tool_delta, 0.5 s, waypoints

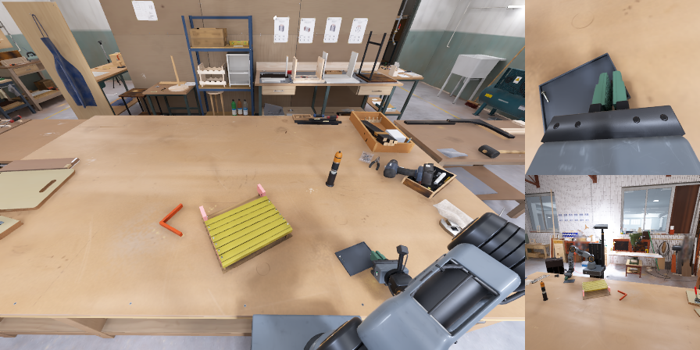R 442 722 360, -2 44 90, 100 0 3, 7. Base. Camera 1507, 0 65 76, 100 0 0

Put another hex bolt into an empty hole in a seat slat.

R511498496501500499494 B500500500
